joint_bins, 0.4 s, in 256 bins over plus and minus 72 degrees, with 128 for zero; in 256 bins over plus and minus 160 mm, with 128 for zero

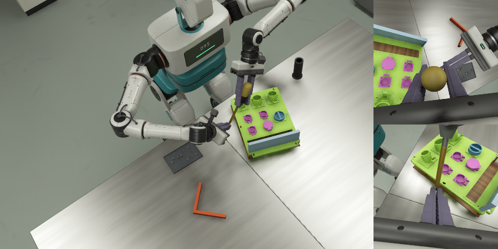R joints 98 52 -94 96 -46 75 -60, 431 -120 111, -21 64 -74, 98 19 -12, 2. L joints 123 31 -96 113 -78 55 -98, 441 -42 225, 36 -52 -77, -18 -85 49, 35. Torso joints 201. Base. Camera 1211 -631 1663, -49 21 -85, 58 80 -14

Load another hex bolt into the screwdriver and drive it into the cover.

128 128 128 128 127 128 128 27 128 128 128 128 128 128 128 47 128 128 128 128
